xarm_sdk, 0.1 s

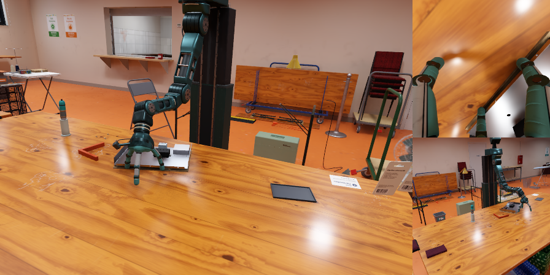R 551 67 20, 1 0 -100, -87 -48 -1, 148, tips 0 -84 153, 70 41 154, -71 41 153. Base. Camera 1225 714 494, -83 -45 -34, -49 87 5
arm.set_servo_cartesian([550.7, 67.0, 20.4, -179.2, -0.2, -61.0])
arm.set_gripper_position(850)
arm.move_thumb(0.0, -84.1, 152.7)
arm.move_index(70.4, 40.6, 153.7)
arm.move_middle(-70.6, 40.8, 153.4)
base.move(0.0, 0.0, 0.0)

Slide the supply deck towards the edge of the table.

arm.set_servo_cartesian([537.7, 57.1, 20.2, -179.9, -0.3, -62.0])
arm.move_thumb(0.0, -84.6, 152.0)
arm.move_index(73.2, 42.2, 152.5)
arm.move_middle(-74.1, 42.5, 152.7)
base.move(-0.1, 0.0, 0.0)
